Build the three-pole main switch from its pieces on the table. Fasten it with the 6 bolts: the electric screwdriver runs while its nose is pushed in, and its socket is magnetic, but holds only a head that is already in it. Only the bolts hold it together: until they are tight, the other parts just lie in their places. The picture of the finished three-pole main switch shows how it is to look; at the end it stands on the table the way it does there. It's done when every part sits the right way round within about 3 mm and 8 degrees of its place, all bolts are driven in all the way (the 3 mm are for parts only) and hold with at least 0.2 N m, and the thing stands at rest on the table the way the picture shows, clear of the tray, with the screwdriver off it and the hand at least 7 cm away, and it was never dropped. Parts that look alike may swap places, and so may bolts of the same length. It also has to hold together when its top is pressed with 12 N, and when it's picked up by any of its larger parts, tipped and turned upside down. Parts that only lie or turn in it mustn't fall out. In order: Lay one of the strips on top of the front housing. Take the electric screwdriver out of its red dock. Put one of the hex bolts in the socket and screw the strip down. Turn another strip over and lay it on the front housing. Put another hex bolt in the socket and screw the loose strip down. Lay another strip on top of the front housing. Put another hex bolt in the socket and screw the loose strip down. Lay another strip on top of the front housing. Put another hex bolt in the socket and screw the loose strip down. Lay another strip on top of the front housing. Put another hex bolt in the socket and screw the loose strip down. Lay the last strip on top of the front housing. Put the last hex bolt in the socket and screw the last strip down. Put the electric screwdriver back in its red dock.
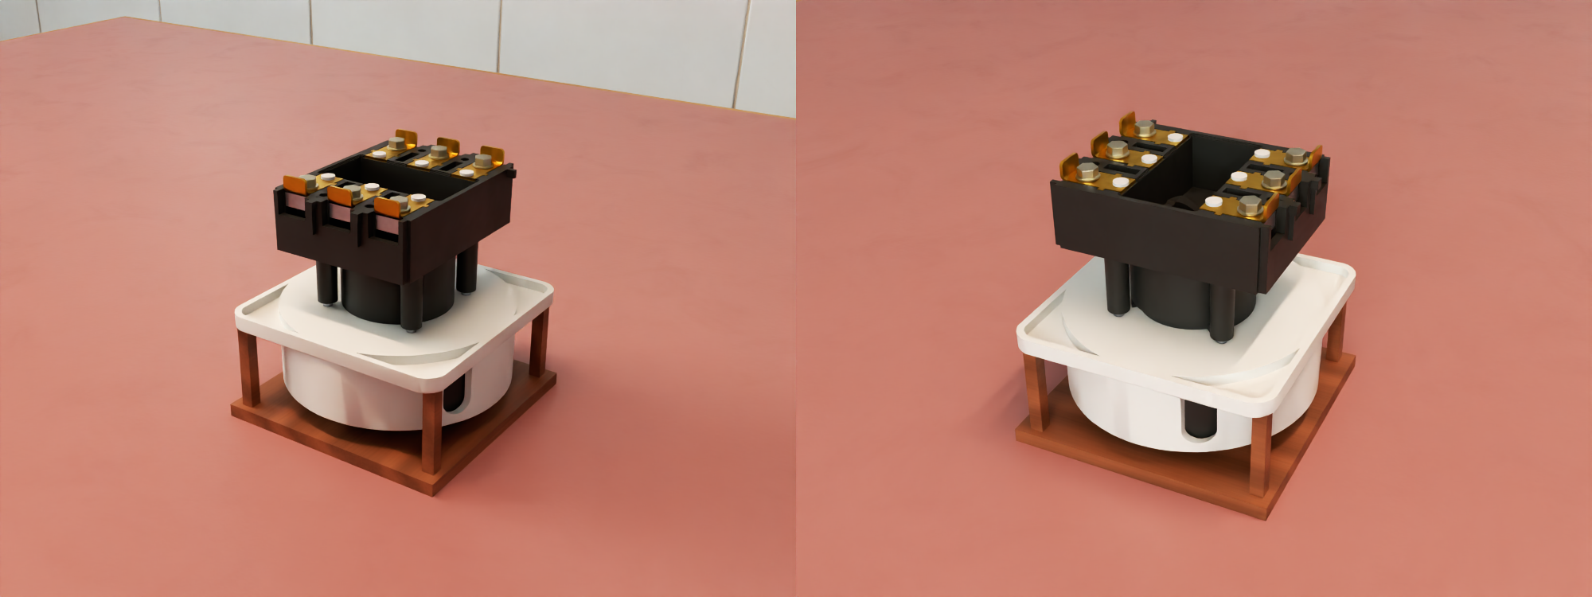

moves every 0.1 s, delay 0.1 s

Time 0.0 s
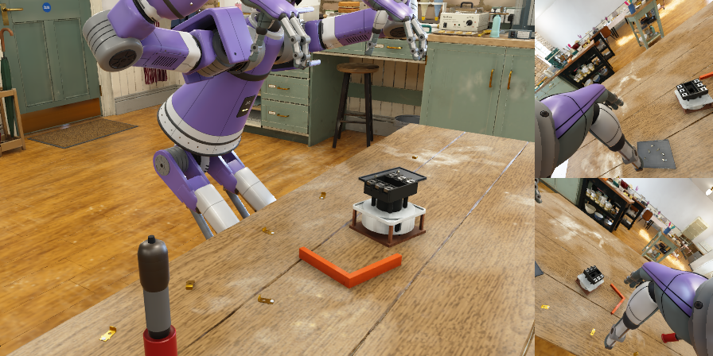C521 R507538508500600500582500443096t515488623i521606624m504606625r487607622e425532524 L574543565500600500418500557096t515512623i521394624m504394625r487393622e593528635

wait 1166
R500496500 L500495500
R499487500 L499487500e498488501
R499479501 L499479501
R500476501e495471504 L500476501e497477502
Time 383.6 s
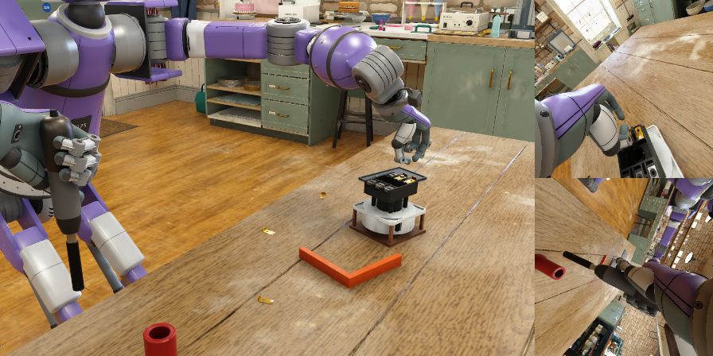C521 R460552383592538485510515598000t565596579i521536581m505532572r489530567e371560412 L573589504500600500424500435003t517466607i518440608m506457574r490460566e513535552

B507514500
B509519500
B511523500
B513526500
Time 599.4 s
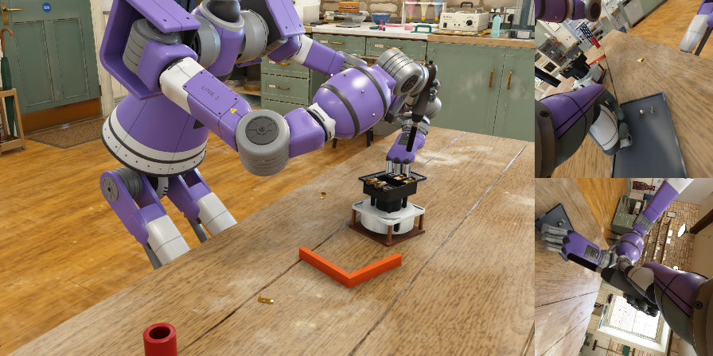C521 R598565540588540523477495597000t564597579i521536580m506531570r489530566e501571478 L582624562499600498555503584000t518464605i519441607m507457572r490459564e559566642

Lt500498499i500502499m500500497r500500497
Li500502499m500500497r500500497
Lt500499500i500502500m500500497r500499497
Lt500498500i500502500m500500497r500499497
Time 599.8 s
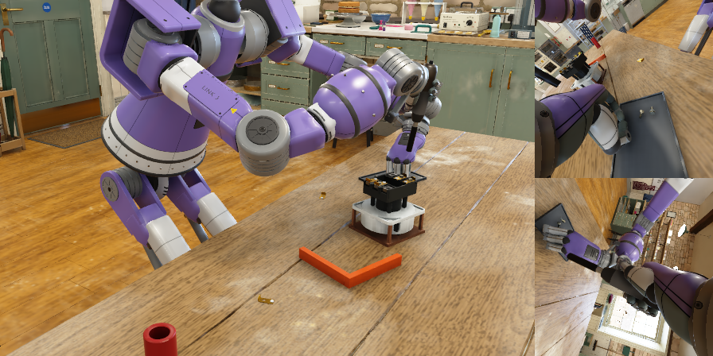C521 R598565540588541523477495597000t564597579i521536580m506531570r489530566e501571478 L582624562499600498555503584000t518460604i519444605m507457568r490460560e559566642

Lt500501501i500499501m500500497r500499497
Lt499500500i500500501m500499499r500499499
L500502500t500497499i501503499
Lm500499499r500499500
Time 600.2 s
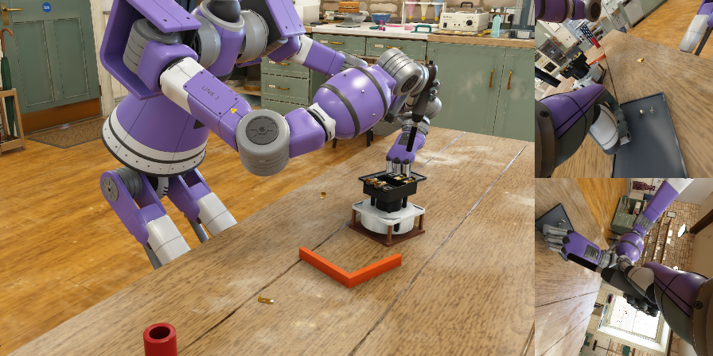C521 R598565540588540523477495597000t564597579i521536580m506531570r489530566e501571478 L582624562499600498555503584000t518461605i519445606m507456565r490458557e559566642

L500502501i500503499
L500502501501500500500t500497499m500499498r500499499
hold
hold
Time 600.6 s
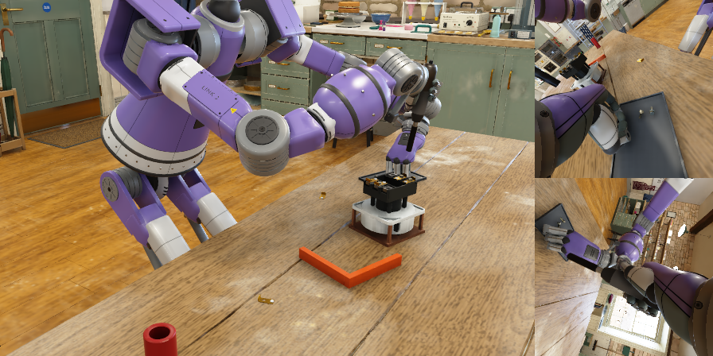C521 R598565540588540523477495597000t564597579i521536580m506531570r489530566e501571478 L581624562499600498555503584000t518460605i519445606m507455563r490457557e559566642

hold
Lt501491495i502509495m500501501r500501501
Lt502485490i503514491
Lt502482488i503516489
